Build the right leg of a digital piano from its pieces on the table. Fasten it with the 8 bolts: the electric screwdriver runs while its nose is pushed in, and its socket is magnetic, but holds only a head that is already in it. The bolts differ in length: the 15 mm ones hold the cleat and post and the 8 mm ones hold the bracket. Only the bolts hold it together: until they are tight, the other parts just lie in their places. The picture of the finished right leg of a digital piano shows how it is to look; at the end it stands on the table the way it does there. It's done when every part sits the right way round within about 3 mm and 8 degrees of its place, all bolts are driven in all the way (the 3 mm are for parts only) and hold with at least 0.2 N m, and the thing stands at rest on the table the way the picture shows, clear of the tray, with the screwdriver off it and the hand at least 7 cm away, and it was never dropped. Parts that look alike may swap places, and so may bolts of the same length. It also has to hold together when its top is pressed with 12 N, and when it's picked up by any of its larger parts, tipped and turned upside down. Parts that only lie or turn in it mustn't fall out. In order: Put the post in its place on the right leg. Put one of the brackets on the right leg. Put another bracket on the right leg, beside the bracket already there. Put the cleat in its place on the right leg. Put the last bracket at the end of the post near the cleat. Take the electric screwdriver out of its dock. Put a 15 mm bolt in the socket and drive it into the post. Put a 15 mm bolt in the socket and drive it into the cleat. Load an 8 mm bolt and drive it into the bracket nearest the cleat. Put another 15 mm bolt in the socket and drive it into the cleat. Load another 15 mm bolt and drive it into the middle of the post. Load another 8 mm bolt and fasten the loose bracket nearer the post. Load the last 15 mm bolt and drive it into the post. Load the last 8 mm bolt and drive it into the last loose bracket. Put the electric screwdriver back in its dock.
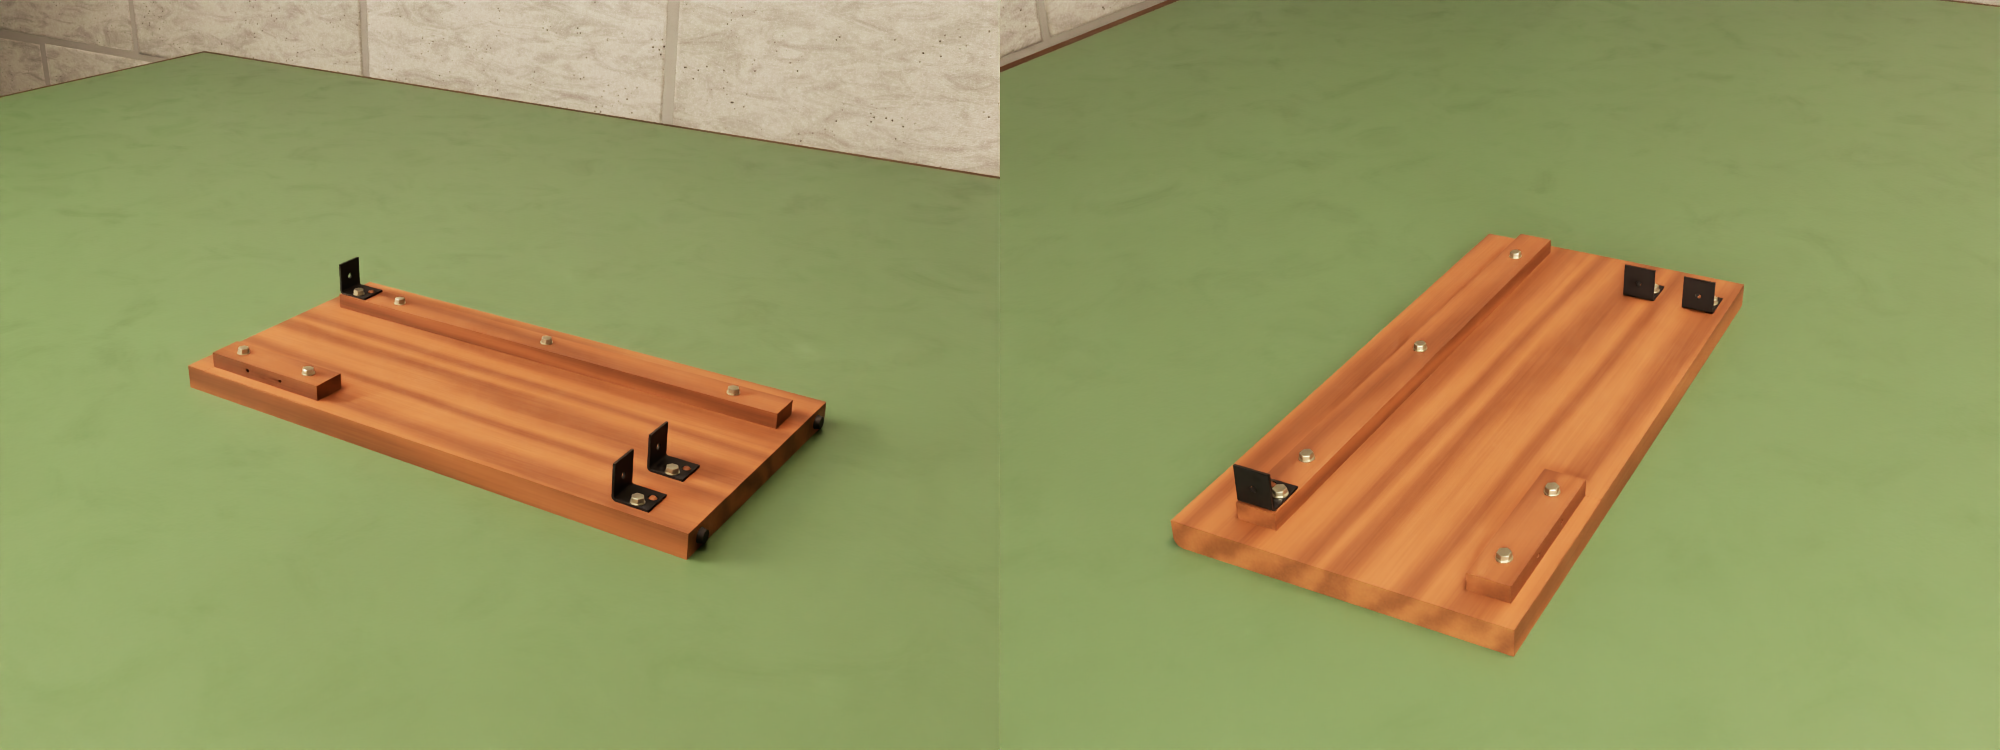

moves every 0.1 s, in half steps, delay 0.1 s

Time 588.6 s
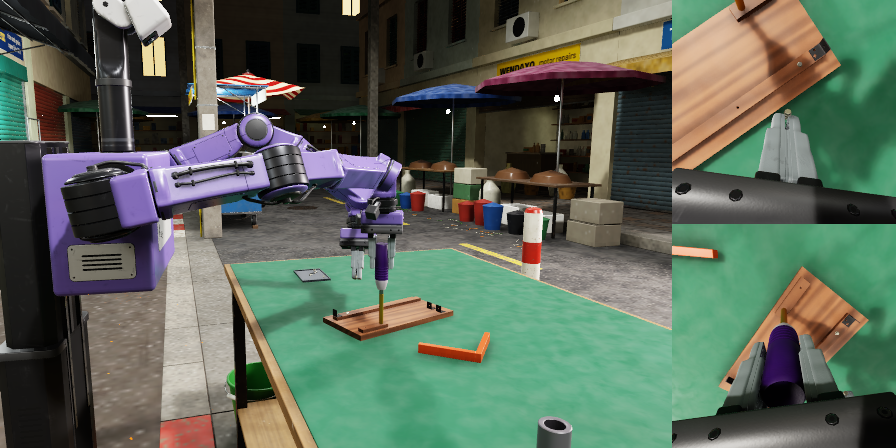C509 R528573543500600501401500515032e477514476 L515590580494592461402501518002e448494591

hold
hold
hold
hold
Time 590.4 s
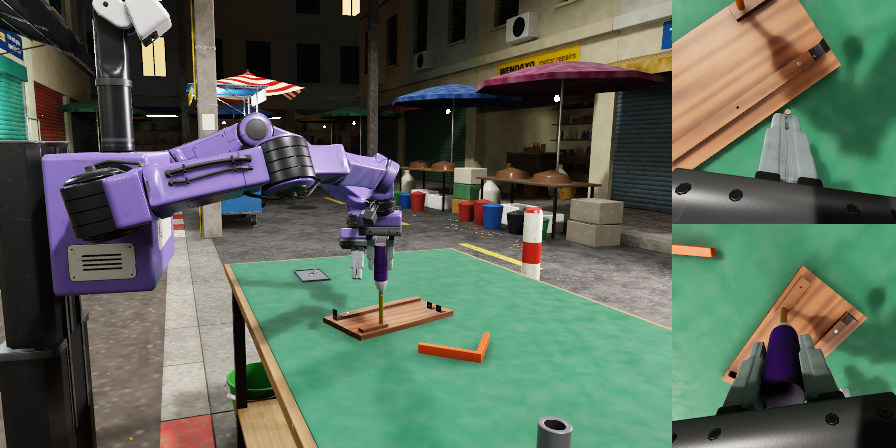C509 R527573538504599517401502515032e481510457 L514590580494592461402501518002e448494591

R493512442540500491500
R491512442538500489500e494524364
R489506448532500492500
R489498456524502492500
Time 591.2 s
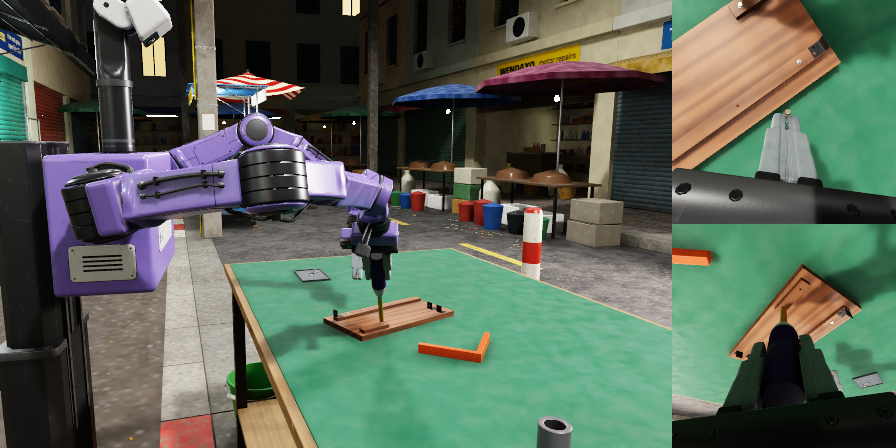C509 R525573526510588546401503516031e479514427 L515590580494592461402501518002e448495591

R500496500
hold
hold
hold
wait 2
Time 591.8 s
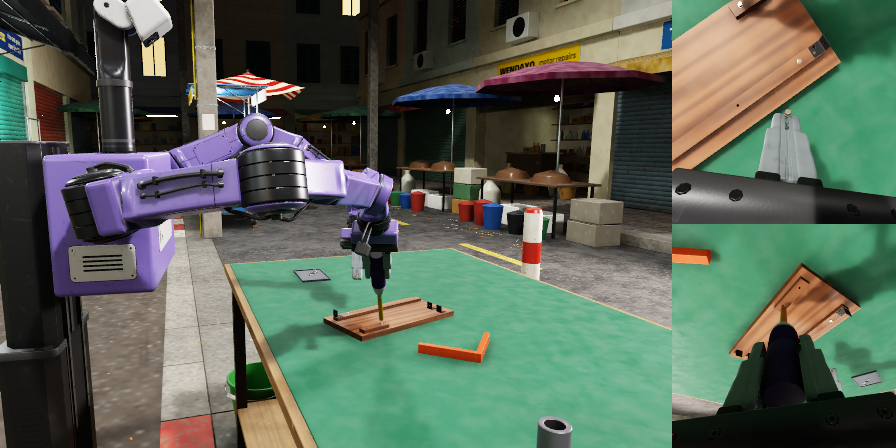C509 R525573526510588546401503516031e479514427 L515590580494592461402501518002e448495591

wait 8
R500492500
R500482500
R494466510504500500500
R484450524508500500500
R469440550514498500500
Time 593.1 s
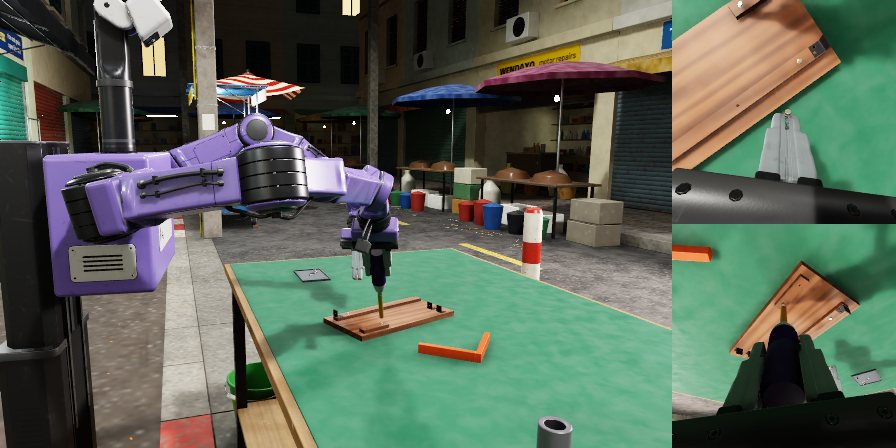C509 R525570527510588547401503516031e479512427 L515591580494592461402501518002e448495591

R455436577520498498500e502486518
R447440595524498498500
R445448599526498498500
R453456587524498500500
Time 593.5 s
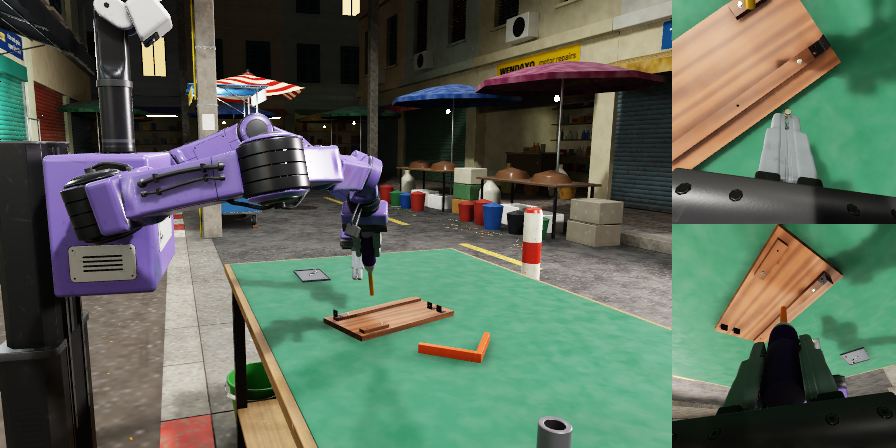C509 R518560539511582556401502515031e480510431 L515591580494592461402501518002e448495591

R463466567518498500500
R479478540512498500500e504502516
R488488520
hold
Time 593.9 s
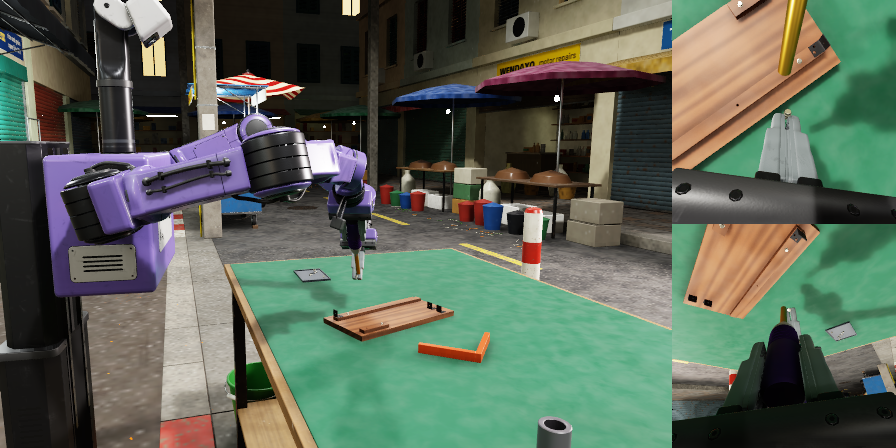C509 R512555549510576564401501514031e480509434 L515590580494592461402501518002e448495591

hold
hold
hold
hold
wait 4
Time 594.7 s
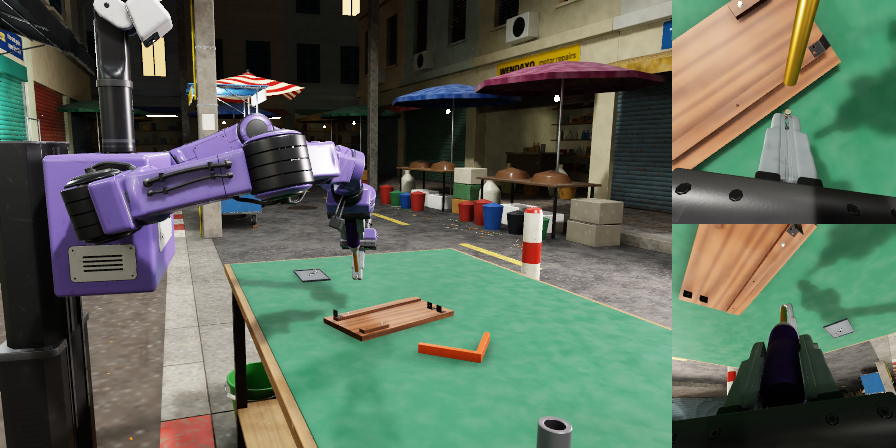C509 R512555550510576564401501514031e480509434 L515591580494592461402501518002e448495591

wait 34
R500500500
R500506506
R500512512
R500520524
R498522530
R498520528
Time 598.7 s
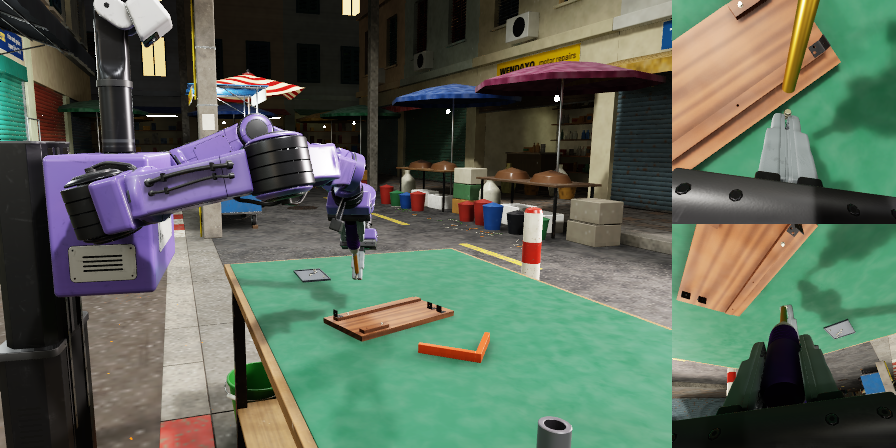C509 R512558552510576564401501514031e481510437 L515590580494592461402501518002e448495591

R498514520
R498508510 L498498500
R498504504500494494500
R498498502496468472500e504516502
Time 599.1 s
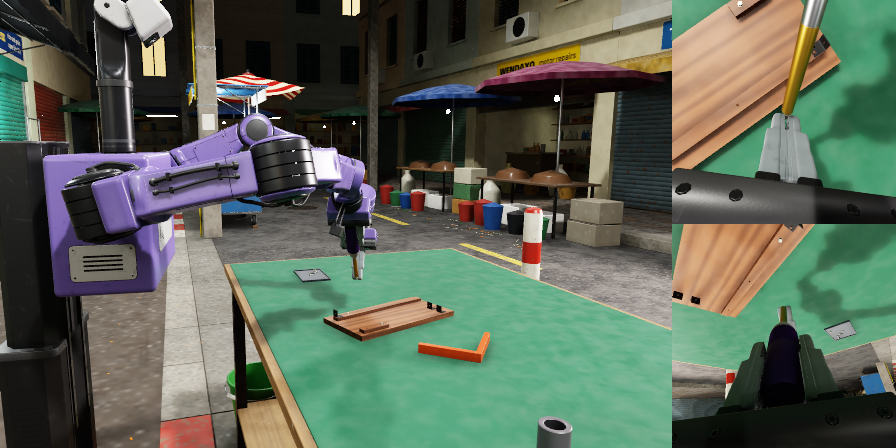C509 R512560556510576564401501514031e482511440 L515591581494592462402501518002e448495591

R498498504491440448500
R494498506489420430500
R490500504487412424500e504528500
R488504500487410422500 L500498498
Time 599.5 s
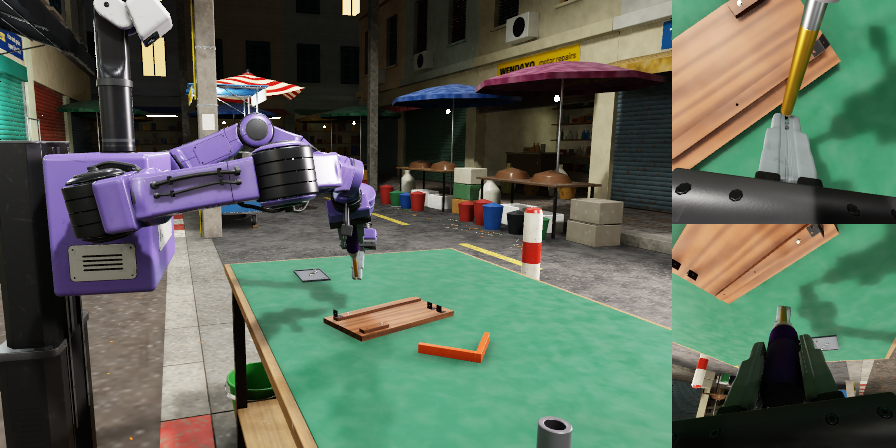C509 R511560556510576564406528481031e482514440 L515591581494592462402501518001e448494591

R492504498489422432500
R500502500498472476500
R506498504504528524500e500496506
R506496506511570560500
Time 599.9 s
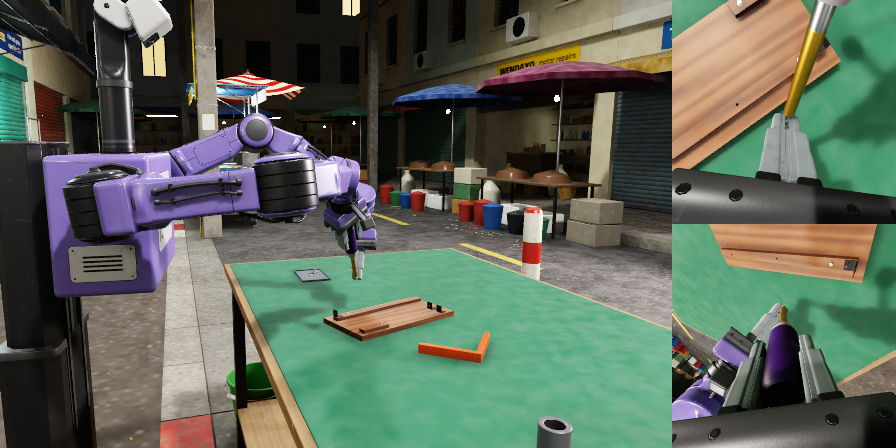C509 R510560556511576564430552450031e482517439 L515591581494592462402501518001e448495590

R502496506513588574500
R502500502515592578500
R502504498513580568500e498482502
R502504498504526524500
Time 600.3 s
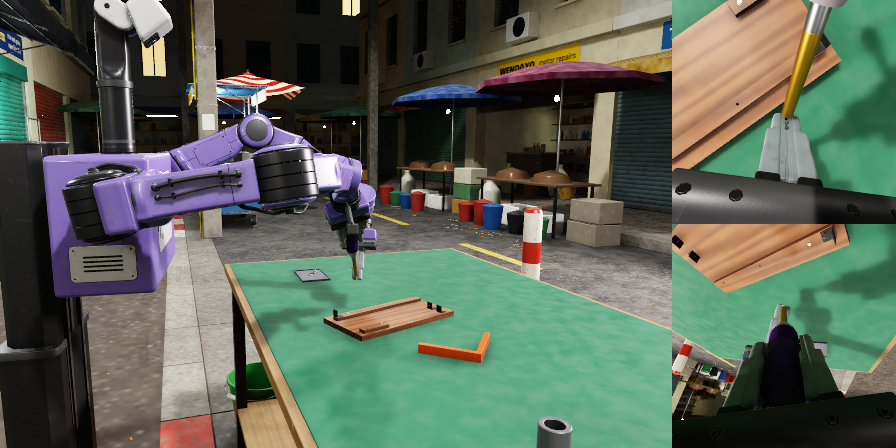C509 R511560557511576564402519494031e482512440 L515591581494592462402501518002e448495591

R498504500496470474500
R496504502489426438500
R494504502487410422500e504532500
R494504502485402416500
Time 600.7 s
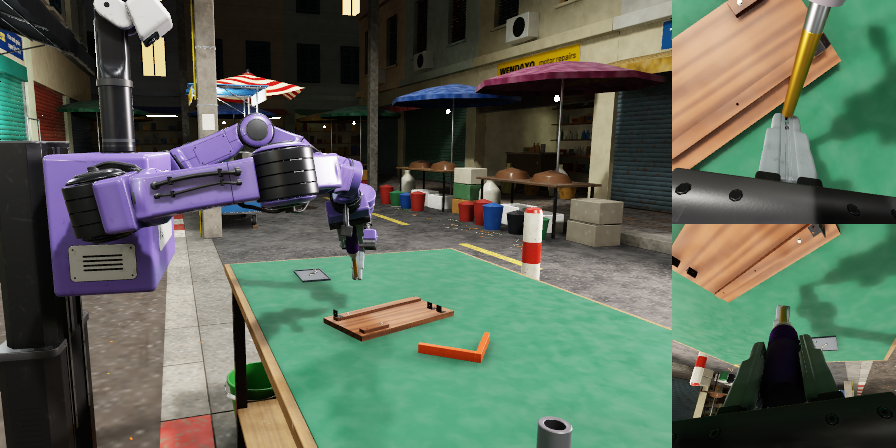C509 R511560556510576564407530480031e482515440 L515591581494592462402501518001e448495590

R496504500487412424500
R498502502493452458500
R500500502502494494500
R500498502504514512500
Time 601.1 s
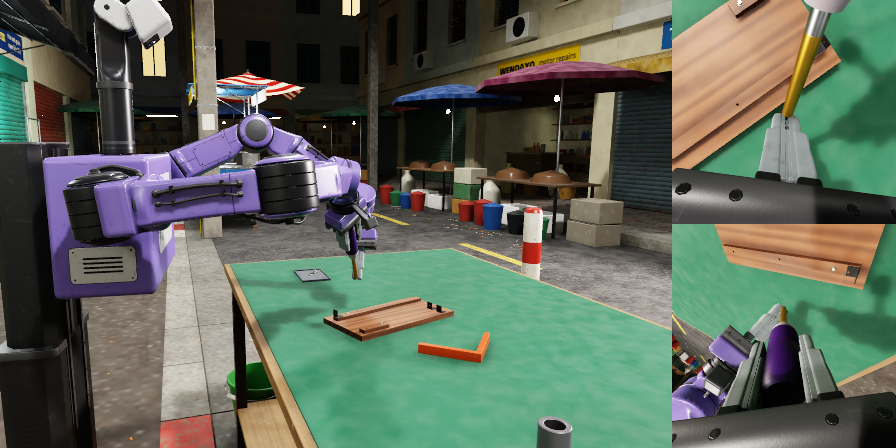C509 R510561556511576564439556444031e482518440 L515591581494592462402501518002e448495591

R500498500
hold
hold
hold
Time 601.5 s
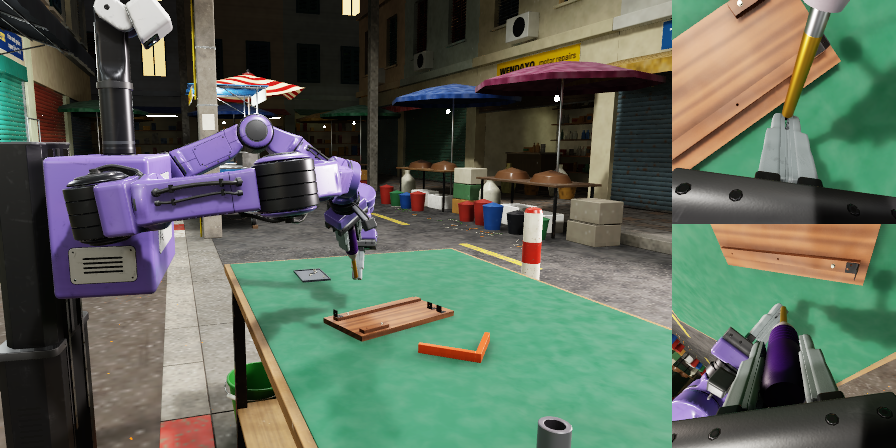C509 R510561556511576564433553448031e482517440 L515591581494592462402501518002e448495591

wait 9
R498496500
R498494498
hold
hold
hold
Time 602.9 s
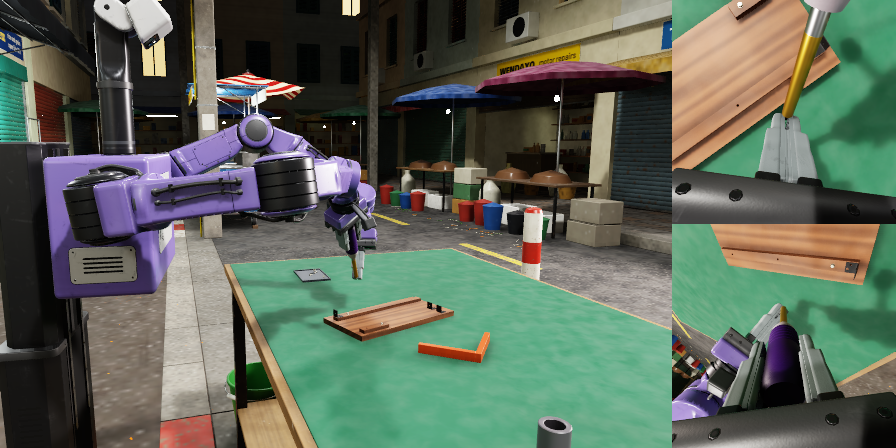C509 R510561556511576564432553449031e482517439 L515590580494592461402501518002e448495591

hold
hold
hold
R498496498
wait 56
L500502500500500500514
L500502500500500500507
hold
